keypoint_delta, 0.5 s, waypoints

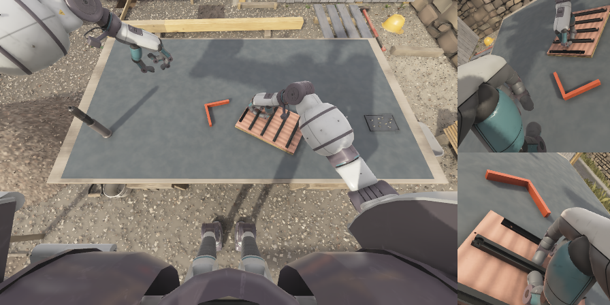R 151 707 498, -4 100 4, -84 -6 54, 3, tips 24 42 133, 27 73 136, 9 56 78. L -281 479 550, 0 100 0, -94 0 -35, 10, tips 24 -36 134, 26 -80 135, 8 -54 93. Base. Head 0 68. Camera 725, 0 93 38, 100 0 0

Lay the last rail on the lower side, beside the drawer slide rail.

R500501500507500496494499504t501494500i499505500m500500500 L500500500t500501500i500500500m500500500 B500500500
